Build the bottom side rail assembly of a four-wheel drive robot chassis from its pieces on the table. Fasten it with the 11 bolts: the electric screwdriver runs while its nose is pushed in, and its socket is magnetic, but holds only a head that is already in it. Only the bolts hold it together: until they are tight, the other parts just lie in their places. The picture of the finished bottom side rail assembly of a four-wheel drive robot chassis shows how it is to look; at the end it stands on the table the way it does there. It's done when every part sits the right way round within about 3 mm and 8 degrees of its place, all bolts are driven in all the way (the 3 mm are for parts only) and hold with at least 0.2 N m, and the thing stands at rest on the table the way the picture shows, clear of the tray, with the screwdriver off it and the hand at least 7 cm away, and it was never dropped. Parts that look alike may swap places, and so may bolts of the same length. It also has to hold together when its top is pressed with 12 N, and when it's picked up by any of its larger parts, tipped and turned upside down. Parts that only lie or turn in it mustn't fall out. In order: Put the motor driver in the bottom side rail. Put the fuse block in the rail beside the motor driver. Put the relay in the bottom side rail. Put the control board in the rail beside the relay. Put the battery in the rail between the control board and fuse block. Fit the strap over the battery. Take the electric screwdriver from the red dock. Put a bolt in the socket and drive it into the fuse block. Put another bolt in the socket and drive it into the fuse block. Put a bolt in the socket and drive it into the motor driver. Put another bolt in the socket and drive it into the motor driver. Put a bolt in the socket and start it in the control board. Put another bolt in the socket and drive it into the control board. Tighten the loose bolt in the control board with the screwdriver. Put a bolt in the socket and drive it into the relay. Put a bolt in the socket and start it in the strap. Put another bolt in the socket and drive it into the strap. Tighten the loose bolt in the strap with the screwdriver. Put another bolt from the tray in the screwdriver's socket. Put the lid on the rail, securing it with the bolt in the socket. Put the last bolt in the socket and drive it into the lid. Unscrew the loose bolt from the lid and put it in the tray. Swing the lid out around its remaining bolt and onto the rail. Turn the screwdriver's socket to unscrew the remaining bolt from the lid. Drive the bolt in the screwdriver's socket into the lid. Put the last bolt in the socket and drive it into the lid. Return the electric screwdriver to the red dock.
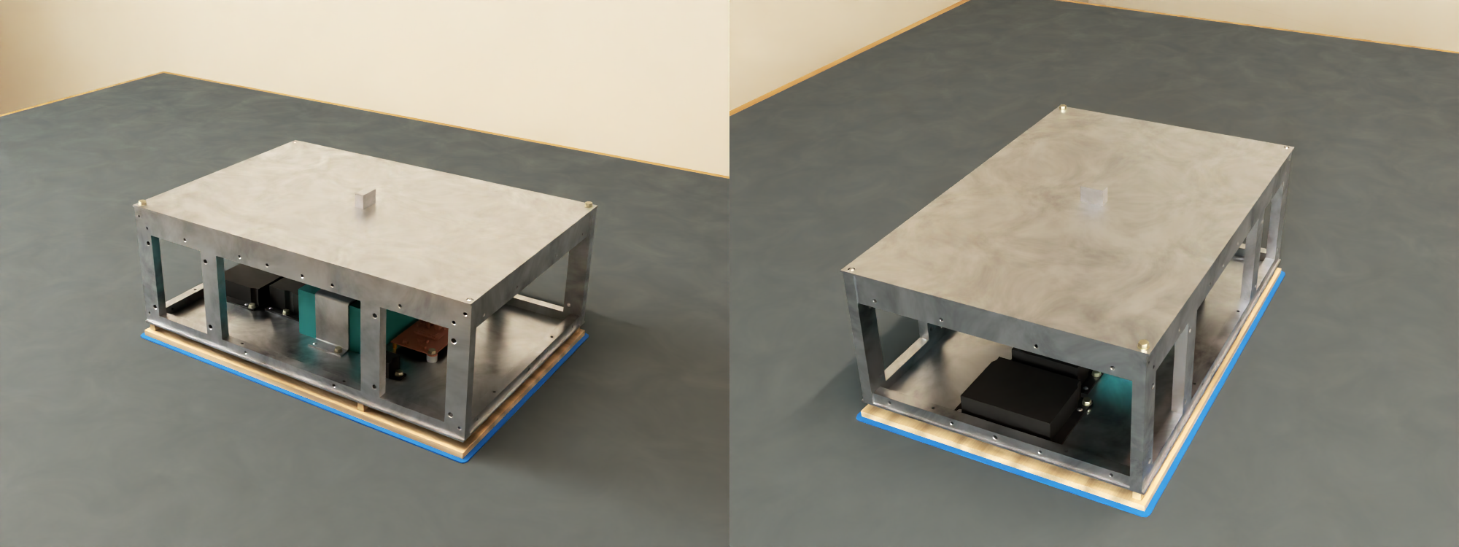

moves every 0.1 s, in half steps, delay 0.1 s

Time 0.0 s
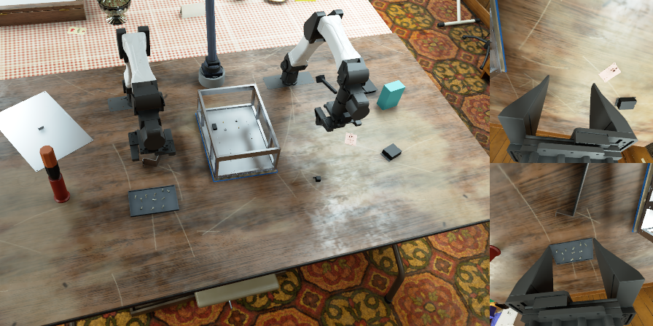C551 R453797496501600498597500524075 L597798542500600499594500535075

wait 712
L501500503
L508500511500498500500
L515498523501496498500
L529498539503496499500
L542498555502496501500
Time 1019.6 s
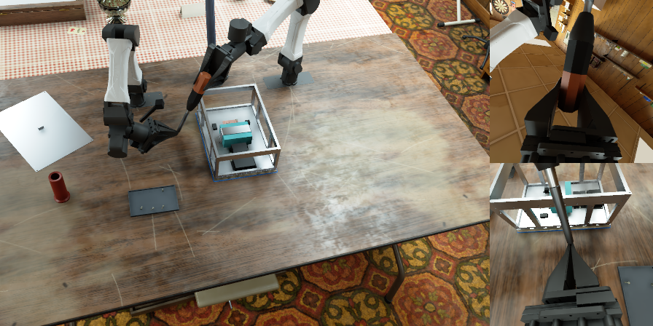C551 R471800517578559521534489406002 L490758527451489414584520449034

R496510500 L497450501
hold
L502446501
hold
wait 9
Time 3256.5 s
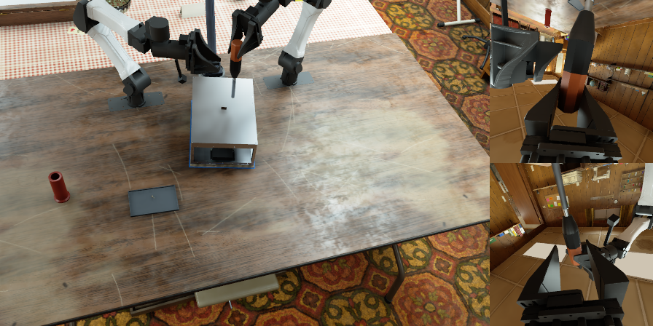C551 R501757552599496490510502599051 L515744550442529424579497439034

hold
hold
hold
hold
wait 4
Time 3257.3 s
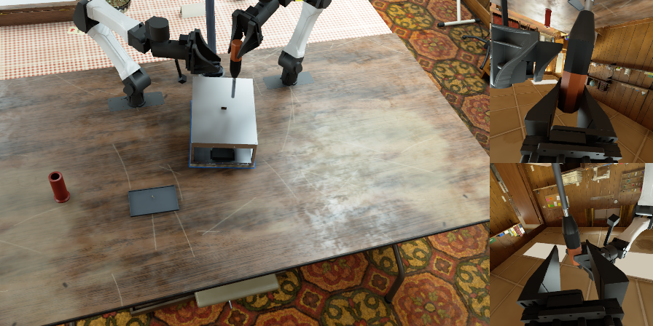C551 R501757552599496490510502599051 L515744550442529424579497439034

hold
hold
hold
hold
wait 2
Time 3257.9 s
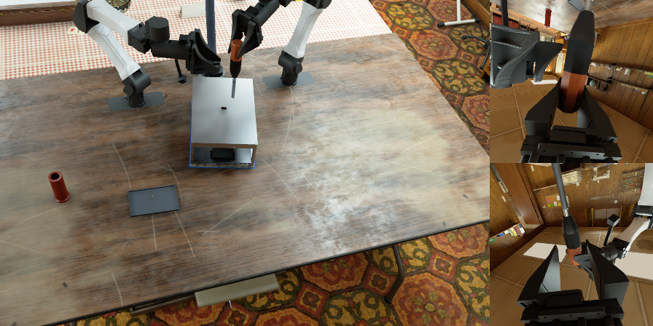C551 R501757552599496490510502599051 L515744550442529424579497439034

hold
hold
hold
hold
hold
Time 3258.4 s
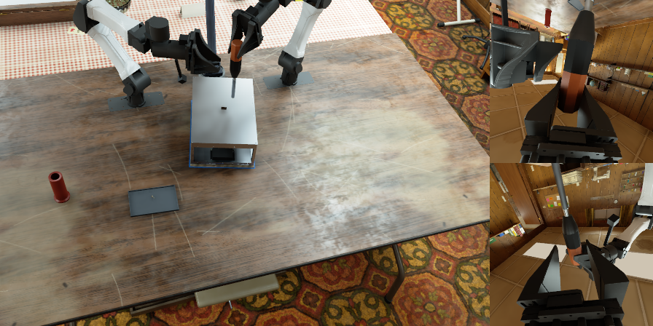C551 R501757552599496490510502599051 L515744550442529424579497439034

hold
hold
hold
hold
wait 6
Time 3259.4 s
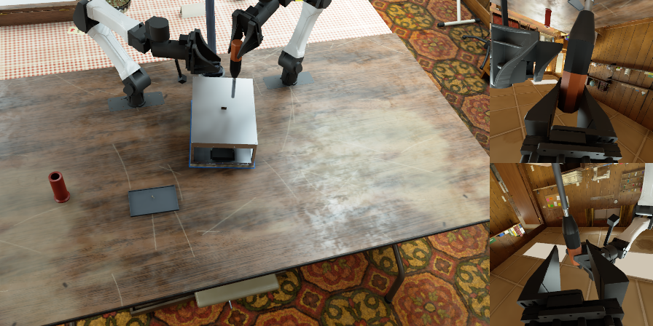C551 R501757552599496490510502599051 L515744550442529424579497439034

hold
hold
hold
hold
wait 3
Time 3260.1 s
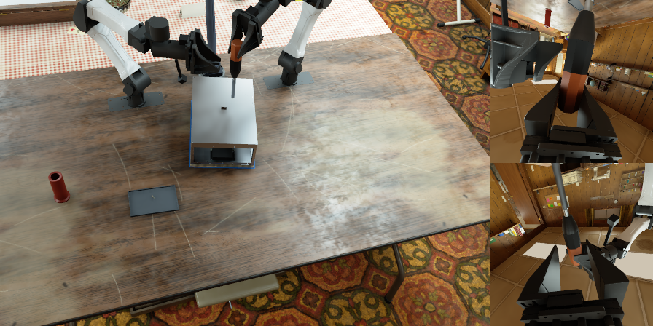C551 R501757552599496490510502599051 L515744550442529424579497439034

hold
hold
hold
hold
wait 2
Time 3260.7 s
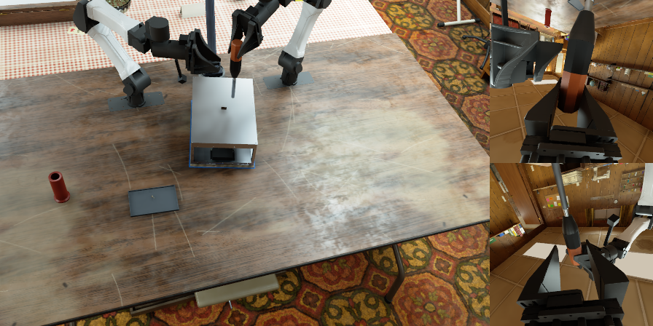C551 R501757552599496490510502599051 L515744550442529424579497439034

hold
hold
hold
hold
hold
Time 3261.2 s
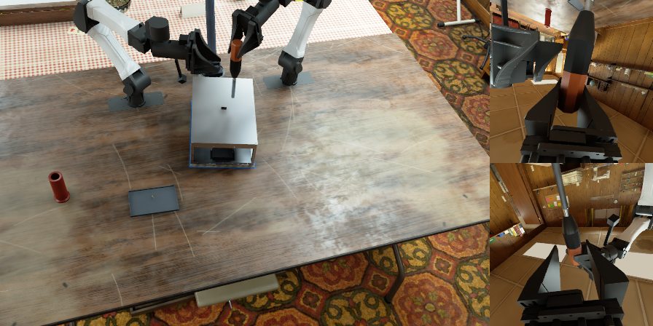C551 R501757552599496490510502599051 L515744550442529424579497439034

hold
hold
hold
hold
hold
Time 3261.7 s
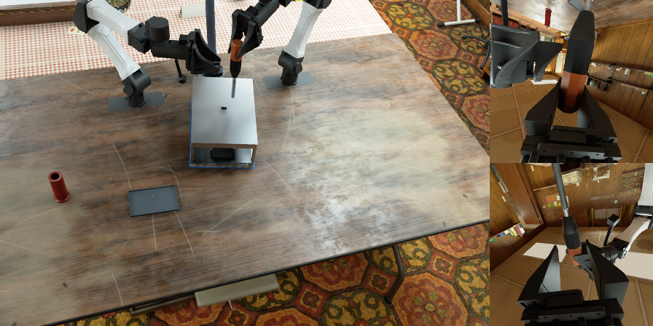C551 R501757552599496490510502599051 L515744550442529424579497439034

hold
hold
hold
hold
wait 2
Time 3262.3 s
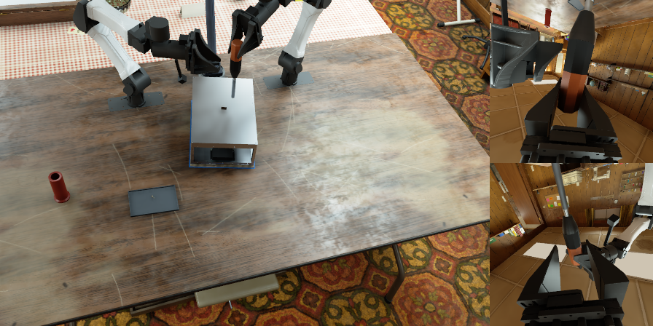C551 R501757552599496490510502599051 L515744550442529424579497439034

hold
hold
hold
hold
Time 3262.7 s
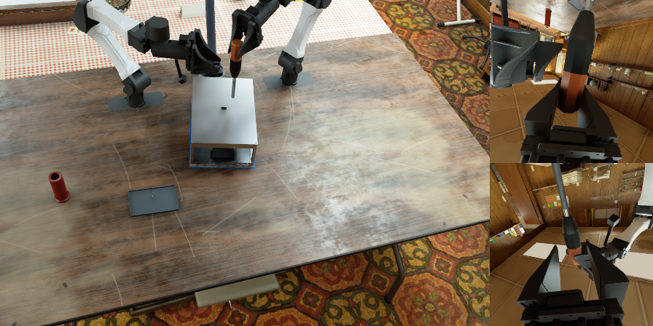C551 R501757552599496490510502599051 L515744550442529424579497439034

hold
hold
hold
hold
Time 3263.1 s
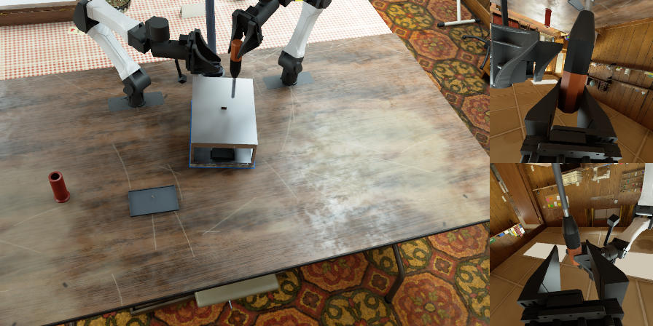C551 R501757552599496490510502599051 L515744550442529424579497439034

hold
hold
hold
hold
